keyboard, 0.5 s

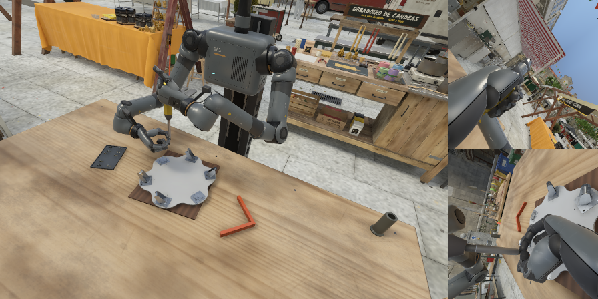R -160 548 713, 98 -10 19, 22 44 -87, 0, tips 18 40 107, 24 53 108, 6 44 68, -13 41 61. L -177 320 770, -29 -16 94, 93 16 32, 0, tips 70 -93 79, 24 -41 74, 6 -39 72, -13 -36 68. Camera 690, 7 63 77, 99 -11 0

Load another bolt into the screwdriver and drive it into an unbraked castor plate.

R> a3 L> index 0 1 -1
